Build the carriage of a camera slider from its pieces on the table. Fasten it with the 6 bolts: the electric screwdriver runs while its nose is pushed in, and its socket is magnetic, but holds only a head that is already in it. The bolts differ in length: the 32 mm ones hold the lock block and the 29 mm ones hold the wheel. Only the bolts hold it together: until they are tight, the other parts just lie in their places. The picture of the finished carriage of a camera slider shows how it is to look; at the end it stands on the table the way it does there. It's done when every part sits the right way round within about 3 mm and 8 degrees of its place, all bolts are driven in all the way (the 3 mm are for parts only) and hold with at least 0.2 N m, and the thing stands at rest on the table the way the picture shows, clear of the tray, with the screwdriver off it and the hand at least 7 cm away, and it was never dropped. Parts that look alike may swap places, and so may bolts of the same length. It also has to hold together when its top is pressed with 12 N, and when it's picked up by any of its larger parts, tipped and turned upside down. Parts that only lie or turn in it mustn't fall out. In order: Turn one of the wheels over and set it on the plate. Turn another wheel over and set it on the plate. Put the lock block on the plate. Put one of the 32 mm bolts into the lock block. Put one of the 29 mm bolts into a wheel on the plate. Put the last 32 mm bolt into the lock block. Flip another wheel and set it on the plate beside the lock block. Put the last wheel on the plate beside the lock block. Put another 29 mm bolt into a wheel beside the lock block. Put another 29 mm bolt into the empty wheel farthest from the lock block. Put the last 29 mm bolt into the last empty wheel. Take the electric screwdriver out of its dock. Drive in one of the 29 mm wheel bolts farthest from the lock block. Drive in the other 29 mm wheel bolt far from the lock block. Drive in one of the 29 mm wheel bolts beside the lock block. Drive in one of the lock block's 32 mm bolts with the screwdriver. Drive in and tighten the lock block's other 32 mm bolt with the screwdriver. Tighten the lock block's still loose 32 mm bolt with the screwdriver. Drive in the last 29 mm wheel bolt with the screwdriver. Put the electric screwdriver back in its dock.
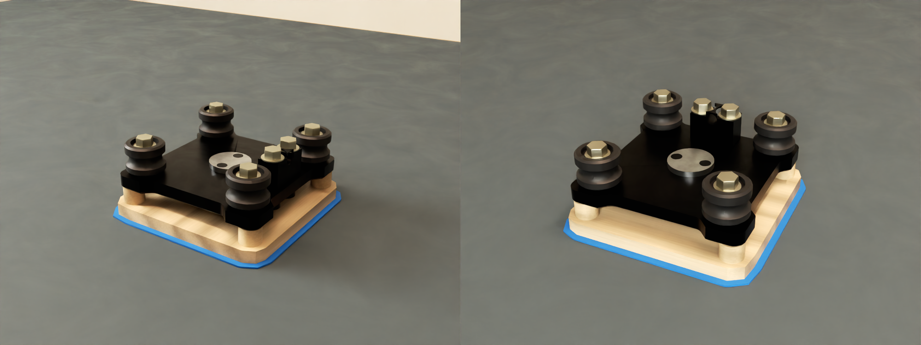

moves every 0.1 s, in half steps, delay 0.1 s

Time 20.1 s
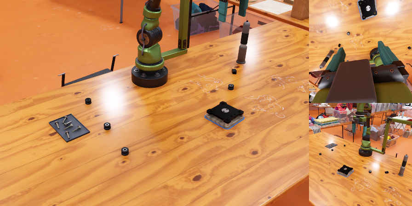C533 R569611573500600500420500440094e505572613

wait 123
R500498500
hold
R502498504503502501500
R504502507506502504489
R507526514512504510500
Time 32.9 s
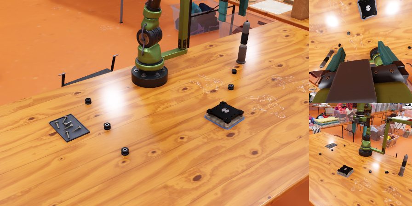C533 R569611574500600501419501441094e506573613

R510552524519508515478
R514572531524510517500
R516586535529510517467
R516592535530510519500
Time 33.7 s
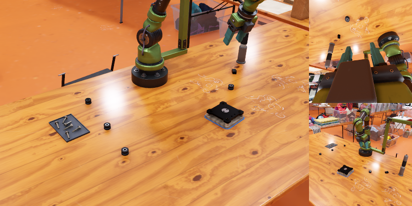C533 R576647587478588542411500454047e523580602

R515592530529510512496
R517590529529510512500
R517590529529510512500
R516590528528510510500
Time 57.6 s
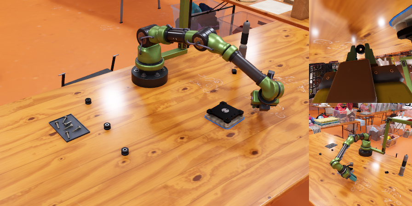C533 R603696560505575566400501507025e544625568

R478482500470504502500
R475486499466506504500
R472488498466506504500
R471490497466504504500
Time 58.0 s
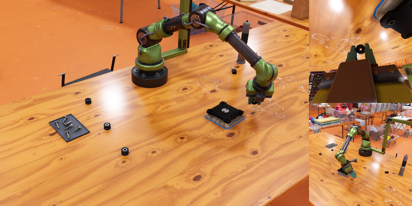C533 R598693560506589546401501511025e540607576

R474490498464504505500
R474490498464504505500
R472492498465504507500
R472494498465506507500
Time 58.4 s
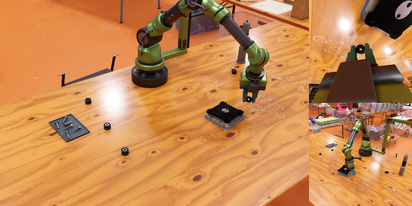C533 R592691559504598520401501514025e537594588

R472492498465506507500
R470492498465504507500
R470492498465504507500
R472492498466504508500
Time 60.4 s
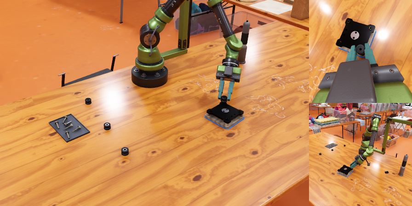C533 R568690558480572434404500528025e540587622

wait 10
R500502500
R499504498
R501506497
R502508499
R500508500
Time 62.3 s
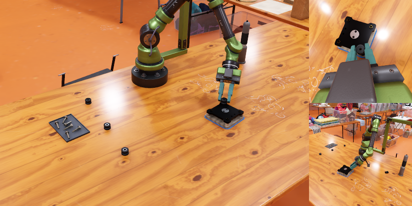C533 R568692558480572433404500529025e542589622

hold
hold
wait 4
R498502501
R496504502e500500491
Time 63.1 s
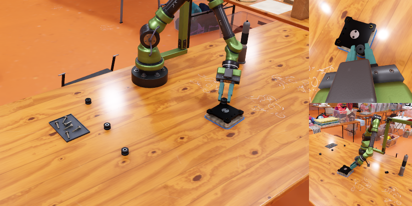C533 R568692558480572434404500528025e541588622

hold
R496504500e497498486
hold
Re498500487
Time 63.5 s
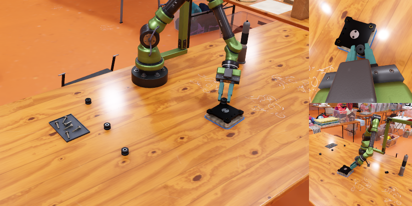C533 R568692558481572433404500528025e541588619

R499504498
hold
R502504499e502502490
R503504501
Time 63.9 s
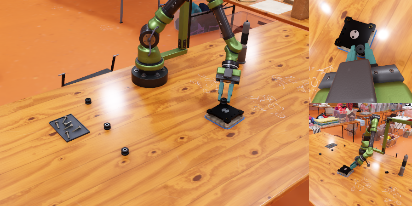C533 R568692558480572433404500528025e540588618

R501504502
hold
R499502503
R497502504
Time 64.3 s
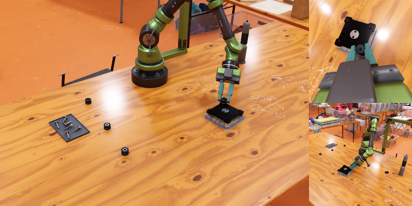C533 R568692558480572433404500529025e540587617

R496502502
R497502499
R499502498
hold
hold
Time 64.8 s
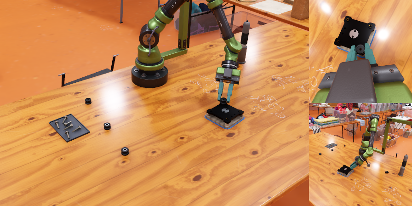C533 R568693558481572433404500528025e540587617

hold
hold
hold
R499500498500500500514
R499500498500500500509
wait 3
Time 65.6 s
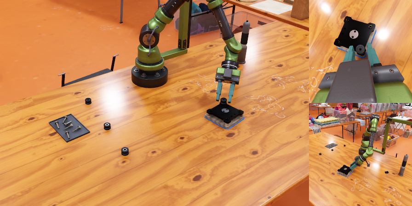C533 R568693558481572434404500528038e540587617

hold
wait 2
R501494502
R501484502
R500474500
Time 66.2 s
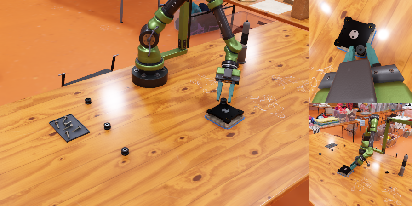C533 R568692558480572433404500528034e539587617

R500476500
R500484500
hold
R500498500
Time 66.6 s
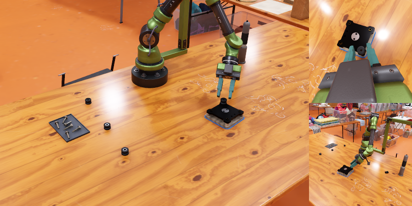C533 R568687558481572434404500528034e536585618

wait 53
R499498498
R495490496500502500500
R488480490500504500500
R476474479500510500504
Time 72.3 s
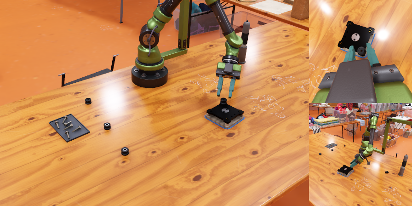C533 R567685557480572434404500530034e535584617

R454470463500516500500
R437468451500520500500
R425472446498524501500
R418480445498528501500
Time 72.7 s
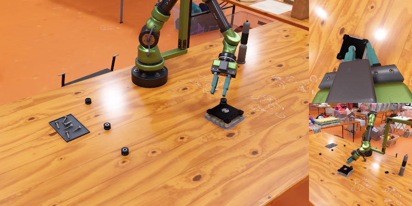C533 R554679547470572437410500543034e528580614

R416486446500528500500
R415490449500528500500
R411494453498526501500
R407496458498526501500
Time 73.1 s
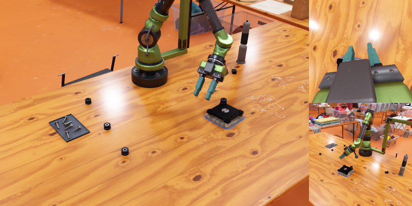C533 R537676537459572444420500560038e525579609

R404498462500528500500
R403502464500528500503
R402506467500526500500
R402508471498526501500
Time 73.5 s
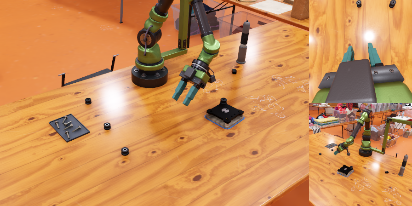C533 R516677529448572454434500575041e523579603

R400510477499528503500
R401514481501528502500
R401516486500526500500
R401518490498526501500
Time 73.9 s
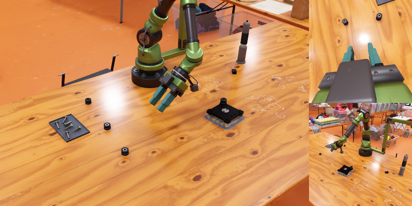C533 R494679524439571466451500587041e522582595

R402522496500526500500
R403526500500526500500
R405530504498524501500
R411534505498524501500
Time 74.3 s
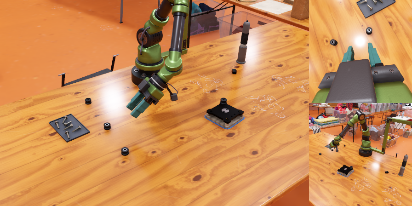C533 R472685523433571478469500595041e522587585

R418536506500522500500
R436536506500518500500
R457530504500510500500
R477522503500506500500
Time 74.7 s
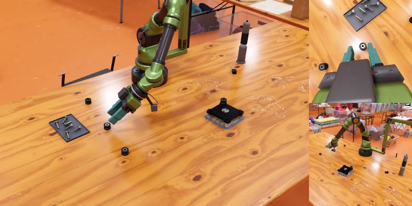C533 R456693524430571489484500599041e520593574

R492512502
hold
hold
hold
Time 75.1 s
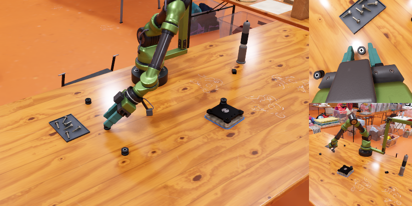C533 R454695524430571490486500599041e520594573

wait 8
R500502500
R500506500500498500503
R501510502
R501510502
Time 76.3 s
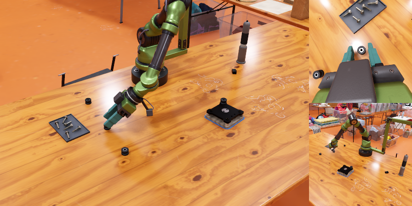C533 R454696524430571489485500599041e520595572

R500510500
R500512500500500500495
R500512500
R502510499
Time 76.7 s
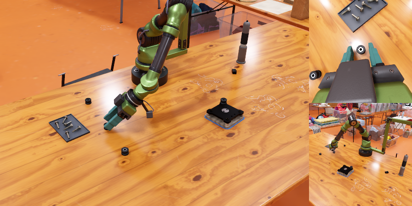C533 R454698525430571489485500599039e521597571

R502510499
R500512500
R500512500
R500510500
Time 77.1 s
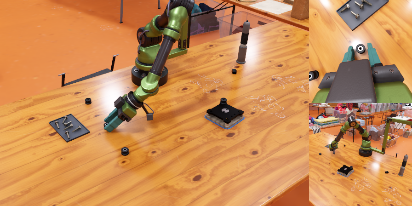C533 R454700524430571489485500599040e522598570

R500500500
hold
hold
hold
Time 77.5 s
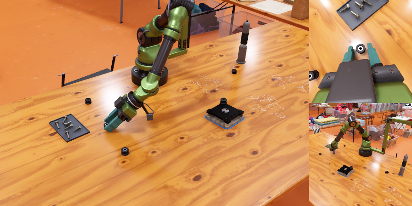C533 R454700524430571489485500599039e522598570

hold
hold
R500500500500500500461
hold
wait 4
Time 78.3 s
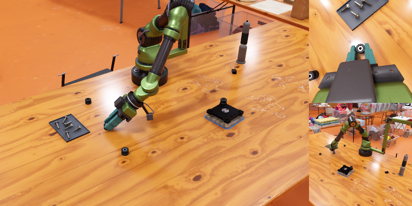C533 R454700524430571489485500599025e522598570

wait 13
R500498500
R500494500
R504486500501500497500
R513478495501500493500
R527474491502502486500
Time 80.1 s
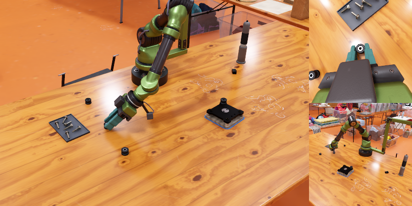C533 R455698524431572489485500599025e520595572

R540474486504502478500
R552478483505500470500
R559482479505500466500
R563486479504500464500
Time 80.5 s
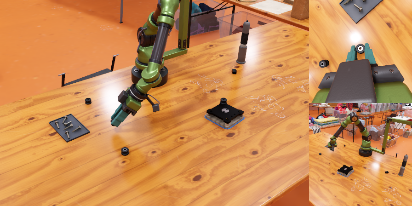C533 R465693521446584492485500599025e509587577

R565490478504500464500
R566492480505502466500
R567492481505502466500
R568494483504500464500
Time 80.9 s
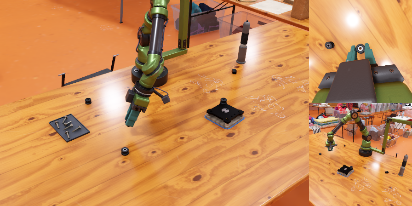C533 R479690516469595495486500599025e502585578

R568498483504500464500
R565498482504502464500
R565500482505502466500
R568500483505500466500
